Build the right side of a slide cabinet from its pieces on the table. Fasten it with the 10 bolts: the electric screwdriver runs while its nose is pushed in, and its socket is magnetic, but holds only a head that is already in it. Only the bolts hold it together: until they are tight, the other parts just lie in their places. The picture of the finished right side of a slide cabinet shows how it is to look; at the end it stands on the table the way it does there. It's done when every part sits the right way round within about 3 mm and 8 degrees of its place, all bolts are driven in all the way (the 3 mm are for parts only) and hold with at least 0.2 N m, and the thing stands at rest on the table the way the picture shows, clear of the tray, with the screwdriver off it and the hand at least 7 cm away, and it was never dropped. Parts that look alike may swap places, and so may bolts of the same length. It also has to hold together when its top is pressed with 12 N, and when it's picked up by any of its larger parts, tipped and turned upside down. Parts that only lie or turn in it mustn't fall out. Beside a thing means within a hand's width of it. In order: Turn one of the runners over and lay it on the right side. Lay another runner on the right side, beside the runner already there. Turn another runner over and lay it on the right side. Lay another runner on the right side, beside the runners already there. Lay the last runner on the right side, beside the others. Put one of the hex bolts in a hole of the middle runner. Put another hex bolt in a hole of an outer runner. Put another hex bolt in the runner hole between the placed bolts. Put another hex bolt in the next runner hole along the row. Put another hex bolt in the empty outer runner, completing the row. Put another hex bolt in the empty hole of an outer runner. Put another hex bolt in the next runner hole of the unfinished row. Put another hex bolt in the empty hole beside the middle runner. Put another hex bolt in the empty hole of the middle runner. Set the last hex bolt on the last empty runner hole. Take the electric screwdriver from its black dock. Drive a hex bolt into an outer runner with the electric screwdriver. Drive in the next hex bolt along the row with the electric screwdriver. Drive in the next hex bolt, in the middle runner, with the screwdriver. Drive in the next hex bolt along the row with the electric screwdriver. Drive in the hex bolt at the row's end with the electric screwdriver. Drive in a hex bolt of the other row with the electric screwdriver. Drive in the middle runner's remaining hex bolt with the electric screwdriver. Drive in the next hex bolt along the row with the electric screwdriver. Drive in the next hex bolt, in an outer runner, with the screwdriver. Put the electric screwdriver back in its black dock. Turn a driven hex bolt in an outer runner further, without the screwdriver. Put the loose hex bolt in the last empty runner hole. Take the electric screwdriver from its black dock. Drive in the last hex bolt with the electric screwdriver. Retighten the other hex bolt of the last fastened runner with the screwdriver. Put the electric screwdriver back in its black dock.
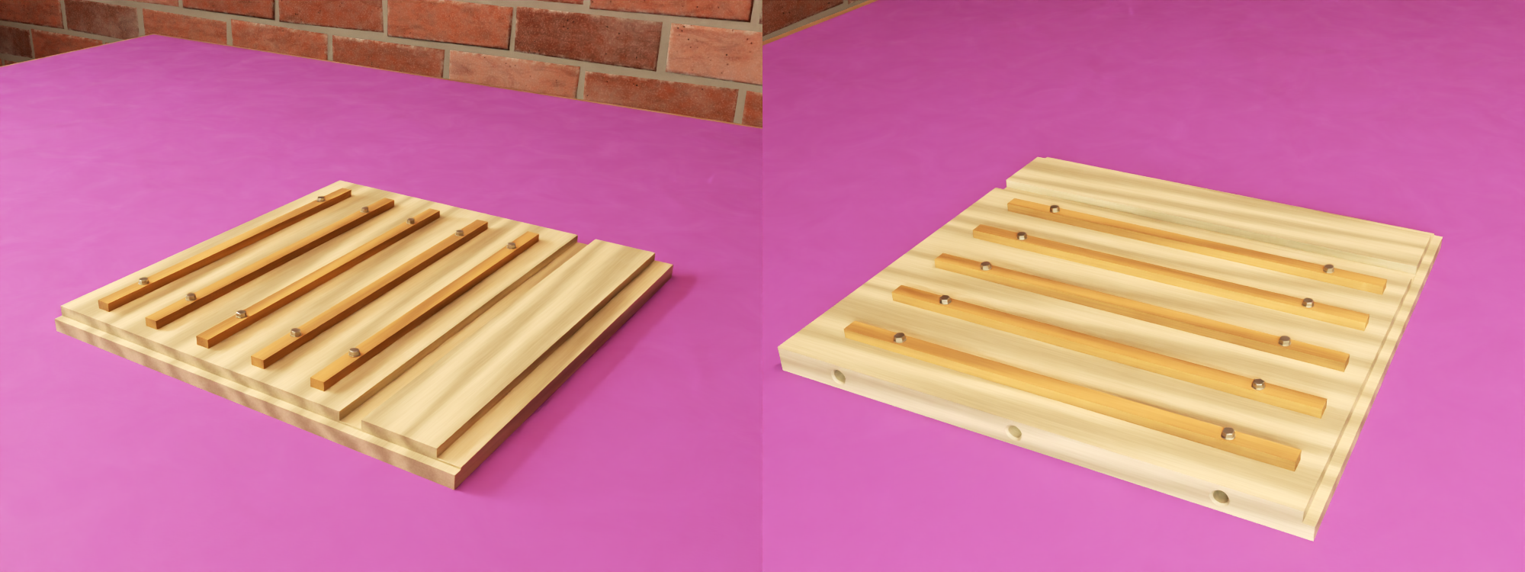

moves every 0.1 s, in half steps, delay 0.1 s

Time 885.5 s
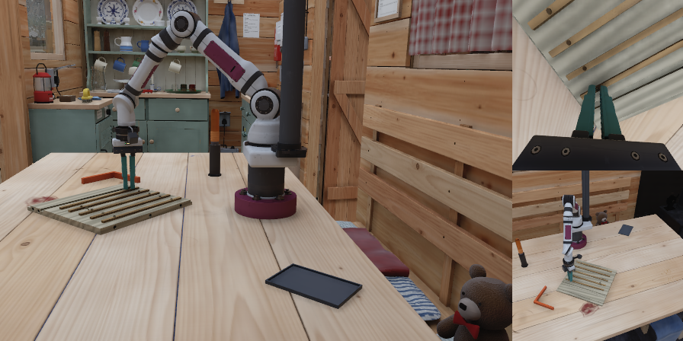C512 R408589587501600499407500464005

hold
hold
hold
hold
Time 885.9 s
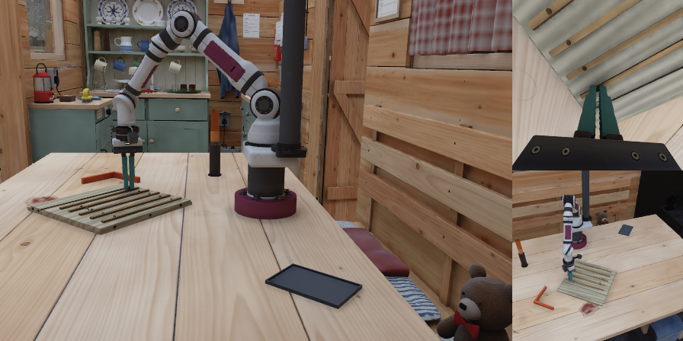C512 R408589587501600499407500464005

hold
hold
R500502500
R500504500500498500500
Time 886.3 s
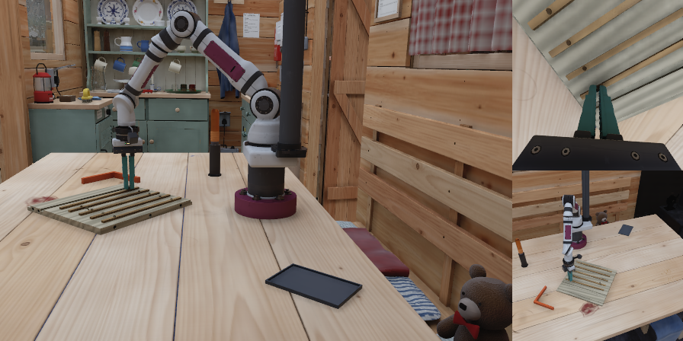C512 R408589587501600499407500464005

R501506502500496500500
R499508503500494500500
R498512501500494500500
R498512501503494501500
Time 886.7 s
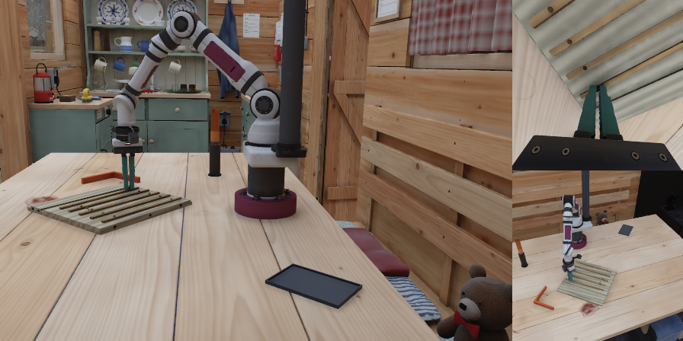C512 R408589587501600499408500461005

R500516500501494502500
R500516500500494500500
R500518500500496500500
R500518500500496500500
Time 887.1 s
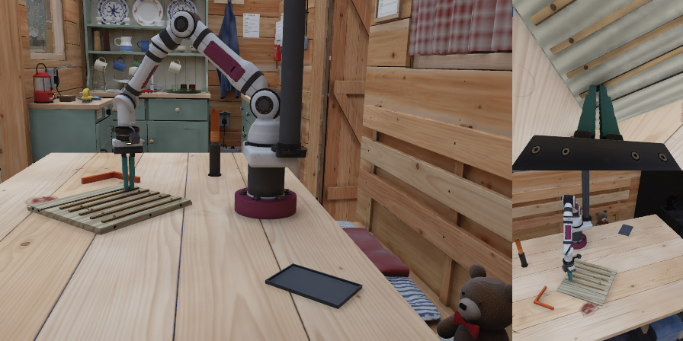C512 R408589587501600499409500458005

hold
R500518500500496500500
R500518500500496500500
R500518500500496500500
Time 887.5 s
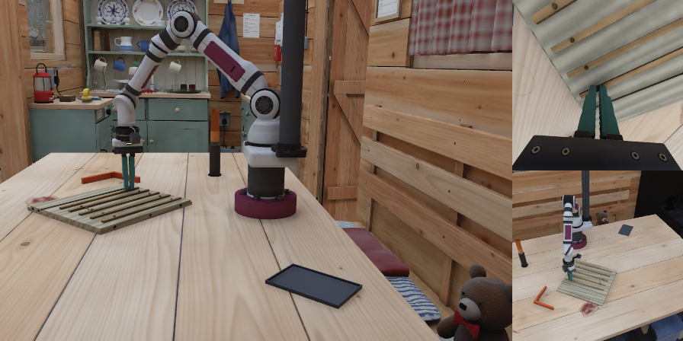C512 R408589587501600499410500456005

R500518500500496500500
R500518500500496500500
R500518500500496500500
R500518500500496500500
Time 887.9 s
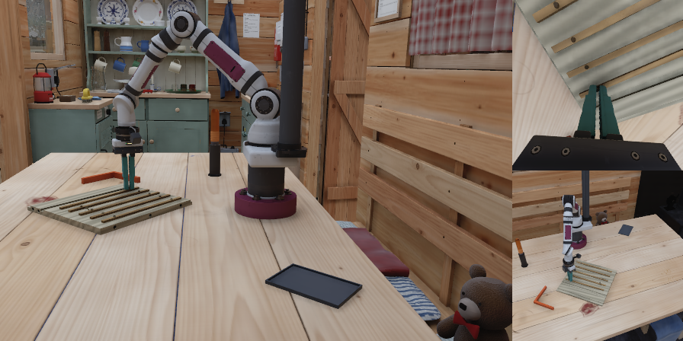C512 R408589587501600499411500455005

R500518500500496500500
R499518498500496500500
R499516498500496500500
R499516498500496500500
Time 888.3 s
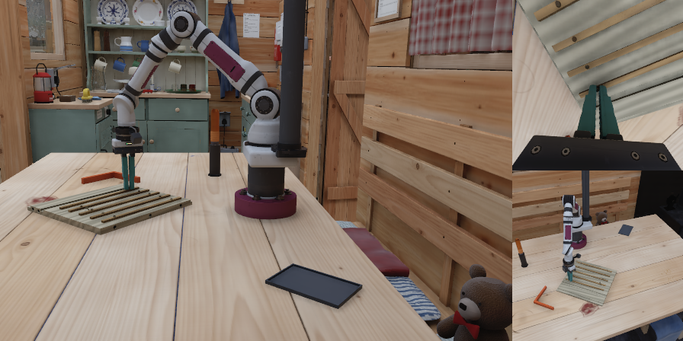C512 R408589587501600499412500453005

R500516500500494500500
hold
R500518500500496500500
R500518500500496500500
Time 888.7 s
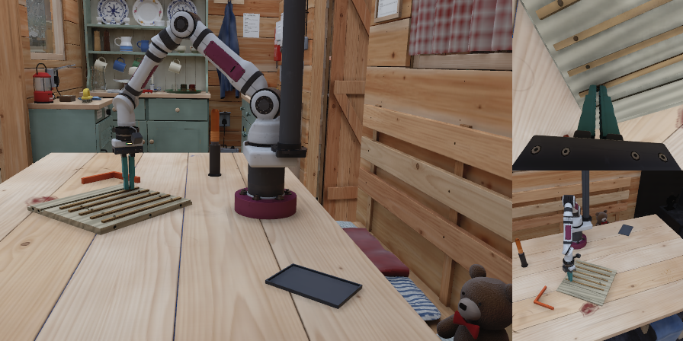C512 R408589587501600499413500451005

R500518500500496500500
R500518500500496500500
R500518500500496500500
R500518500500496500500
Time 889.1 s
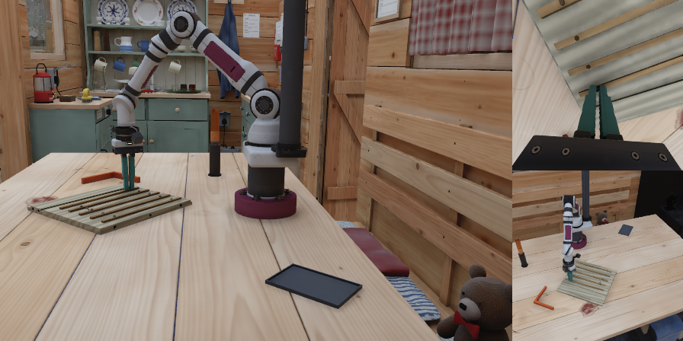C512 R408589587501600499414500449005

R500518500500496500500
R500518500500494500500
hold
R500518500500496500500
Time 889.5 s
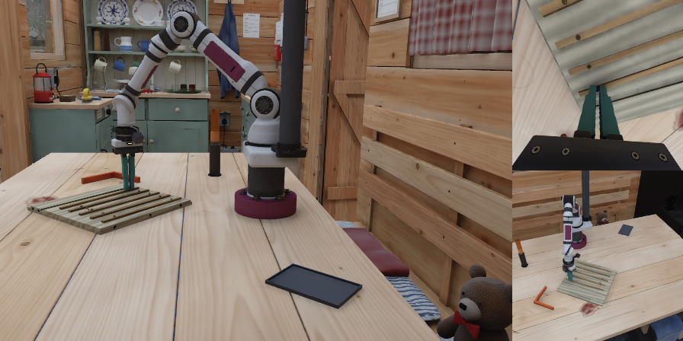C512 R408589587501600499415500447005

R500518500500496500500
R500518500500496500500
R500518500500496500500
R500518500500496500500
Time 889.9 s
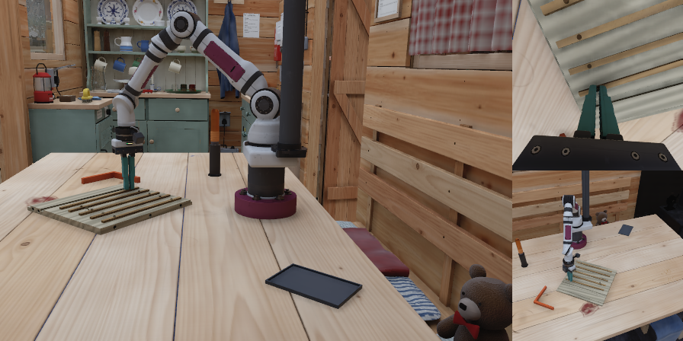C512 R408589587501600499416500446005

R500518500500496500500
R500518500500496500500
R500518500500494500500
hold
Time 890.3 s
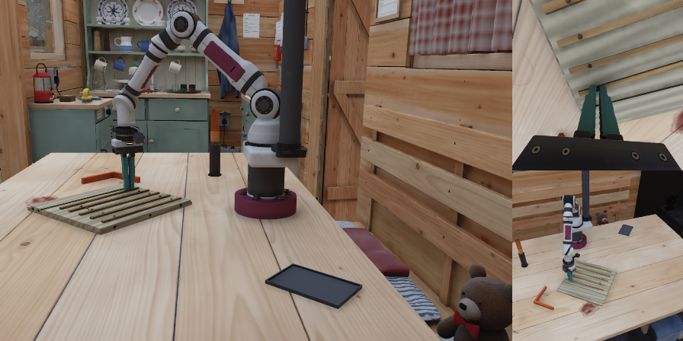C512 R408589587501600499417500444005

R500516500501496502500
R500516500501496502500
R500518500500496500500
R500516500500496500500
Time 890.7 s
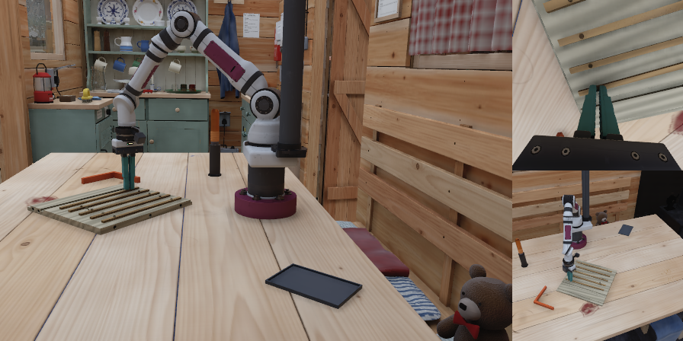C512 R408589587500600499418500442005

R500516500500494500500
R500518500
R500518500500496500500
R500518500500496500500
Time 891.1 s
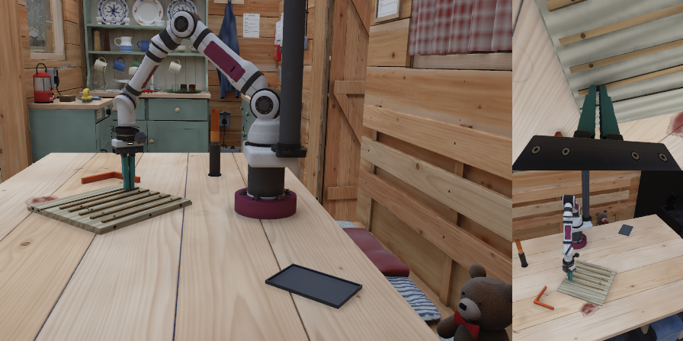C512 R408589587500600499420500440005

R500516500500496500500
R500516500500496500500
R499516498500496500500
R499516498500494500500
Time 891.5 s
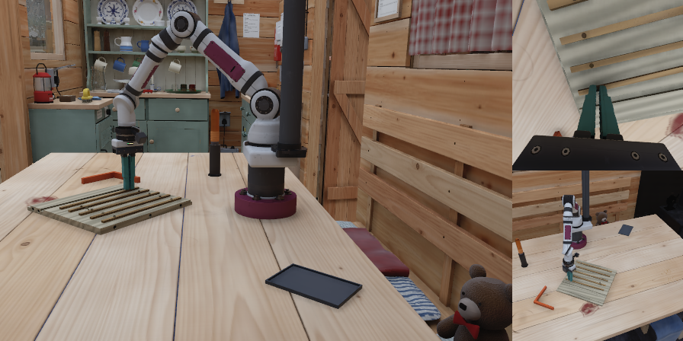C512 R408589587501600499421500439005

hold
R499516498500496500500
R499516498500496500500
R499518498500496500500
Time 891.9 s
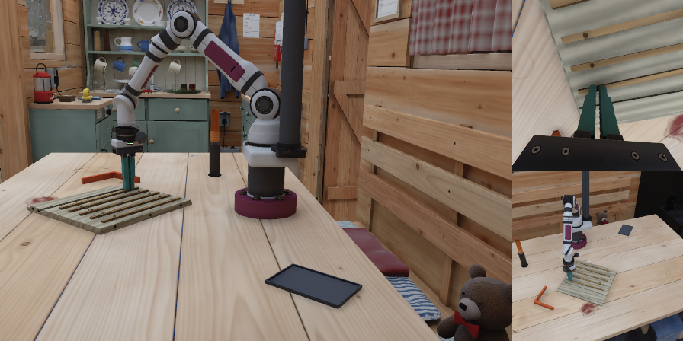C512 R408589587501600500422500437005

R499518498500496500500
R500516500500496500500
R500516500500496500500
R500516500500496500500
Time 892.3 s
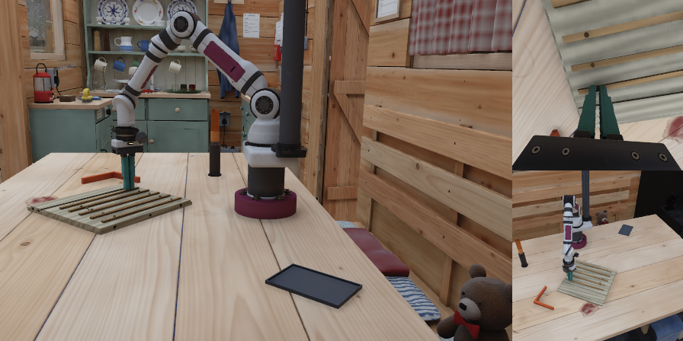C512 R408589587501600500424501435005

R500516500500494500500
hold
R500518500500496500500
R500518500500496500500
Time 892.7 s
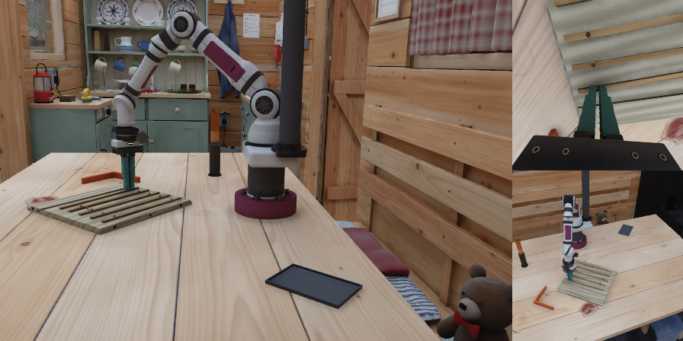C512 R408589587501600500425501434005

hold
R502516499500496500500
hold
R501518497500496500500
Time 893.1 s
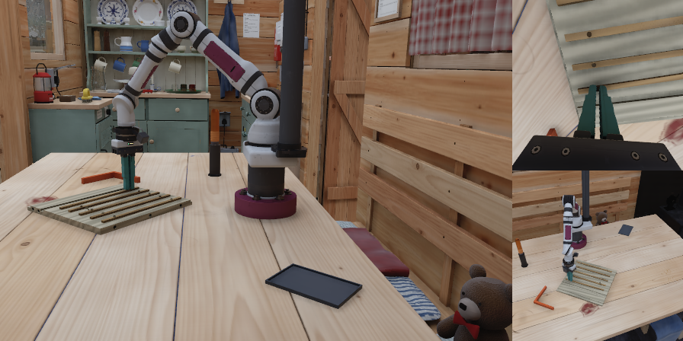C512 R408589587501600500427500432005

R499518498500496500500
R499518498500496500500
R499518498500496500500
R502516499498494501500
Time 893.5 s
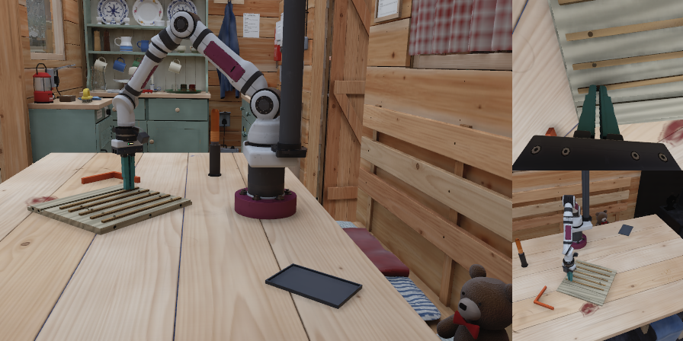C512 R408589587501600500428501430005

hold
R501516497500496500500
hold
R501516497500496500500
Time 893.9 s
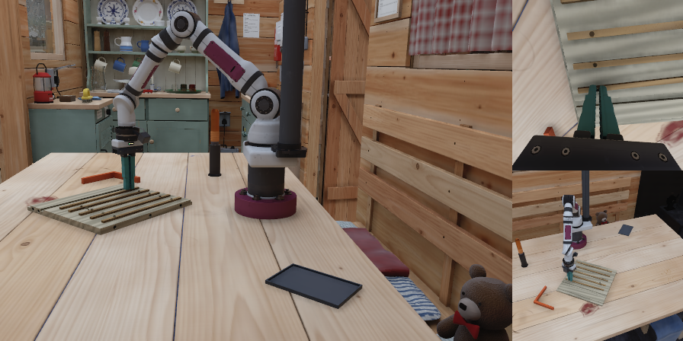C512 R408589587501600500430500429005

hold
R501516497500496500500
R501516497500496500500
hold
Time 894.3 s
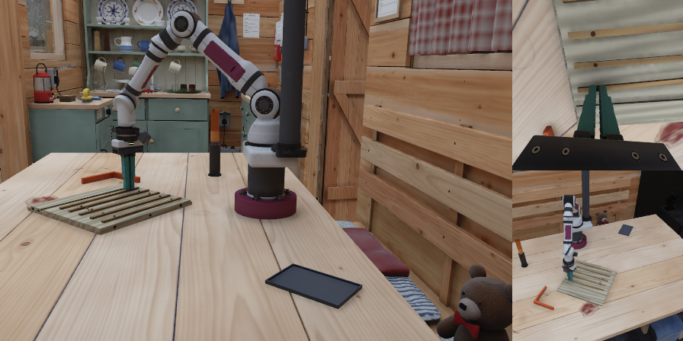C512 R408589587500600500431500427005

hold
hold
hold
hold
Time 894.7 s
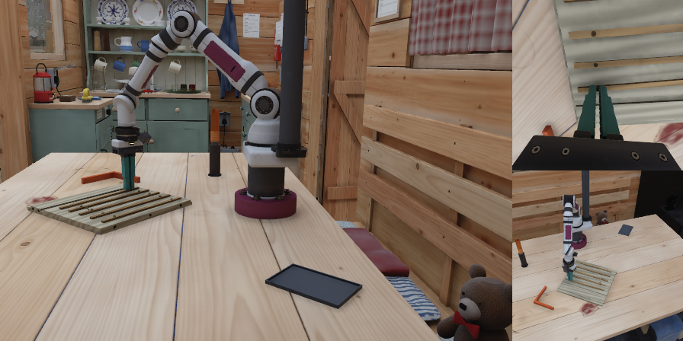C512 R408589587500600500432500427005

R501512497
R501506497
R501502497
R501498497
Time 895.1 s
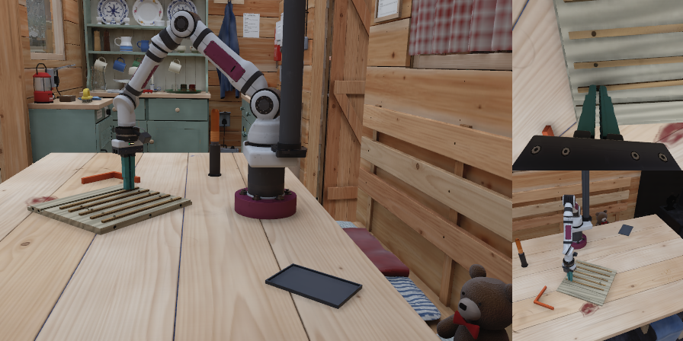C512 R408589587500600500432500427005

hold
R502498499499500498514
R500498500499500498506
hold
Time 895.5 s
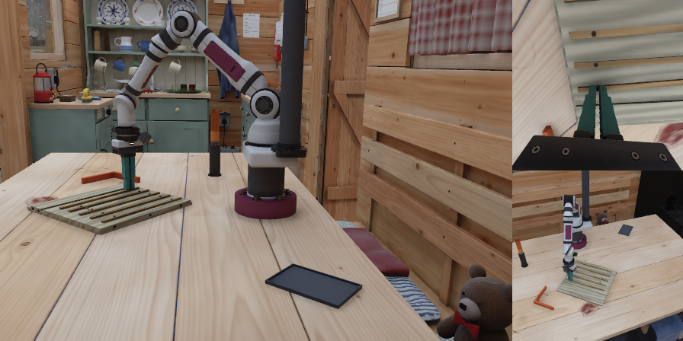C512 R408589587501600500432501427009

hold
hold
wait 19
R500500500500502500503
R500498500500530500500
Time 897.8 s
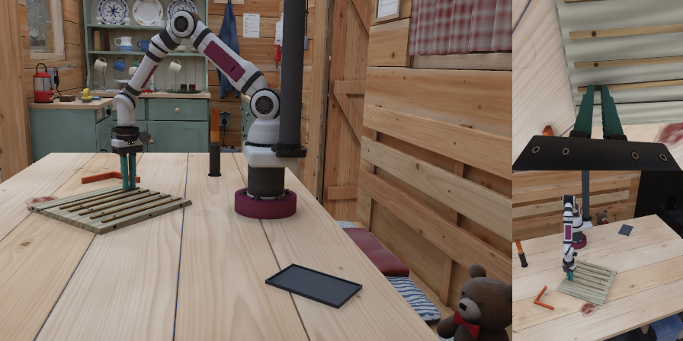C512 R408589587501600500432501427011

R500498500500566500500
R499500498501588502496
R499502498501594502500
R502500499498594501500
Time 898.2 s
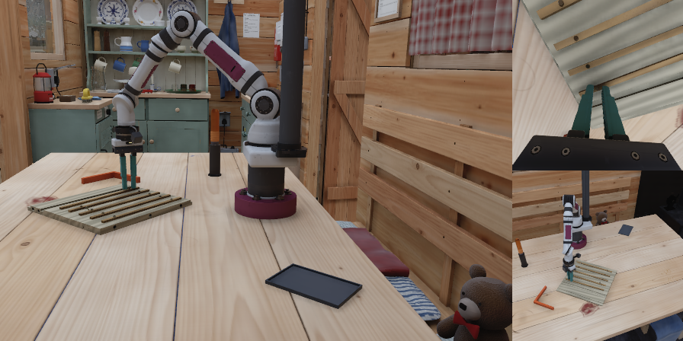C512 R408589587501600500409501459014

R500500500498594501500
R500500500500594500500
R500500500500590500500
R500500500500562500500
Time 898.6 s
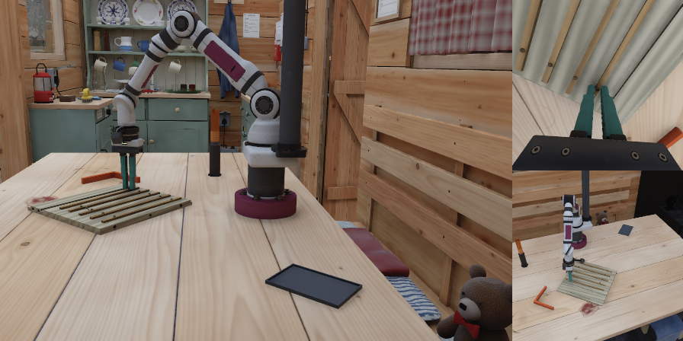C512 R408589587500600499403500525010

R500500500500528500500
hold
hold
hold
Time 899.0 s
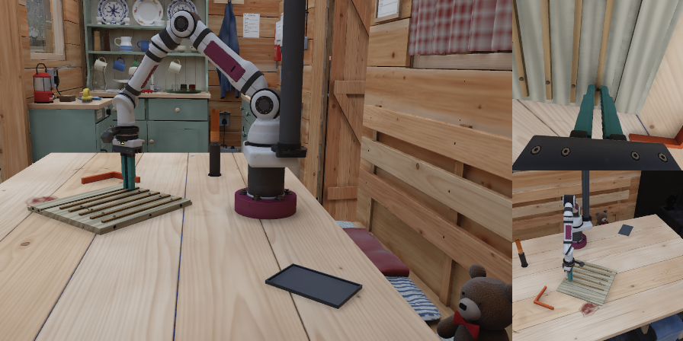C512 R408589587500600499414500551010

hold
hold
R500502500500500500490
hold
R500500500
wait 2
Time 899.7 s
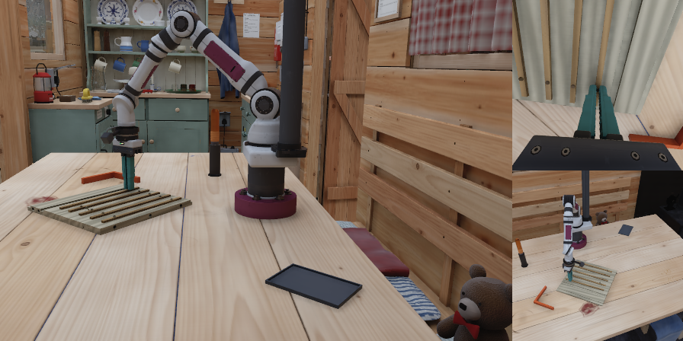C512 R408589587500600499414500551005

hold
hold
hold
hold
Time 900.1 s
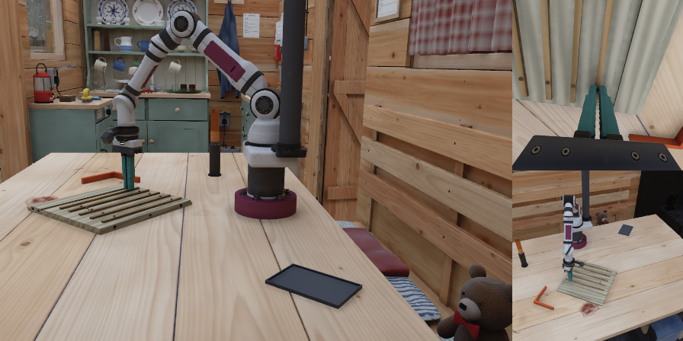C512 R408589587500600499414500551005

hold
hold
hold
R500502500500498500500
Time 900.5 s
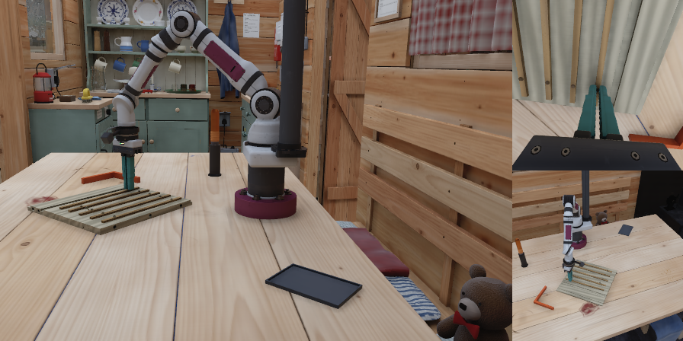C512 R408589587500600499414500551005

R500506500500496500500
R500508500500494500500
R500512500500494500500
R500514500500494500500
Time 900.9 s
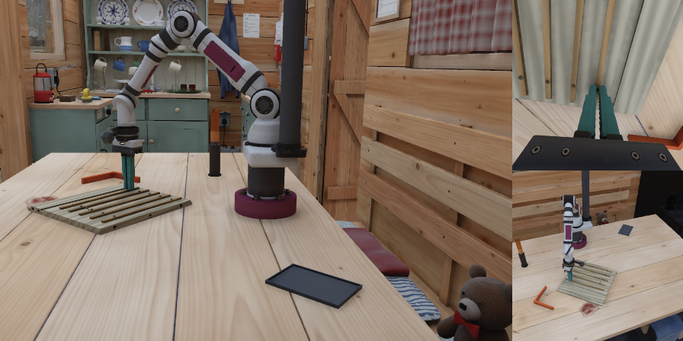C512 R408589587500600499413500548005

R500516500500494500500
R500516500500494500500
R500518500
R500518500500496500500
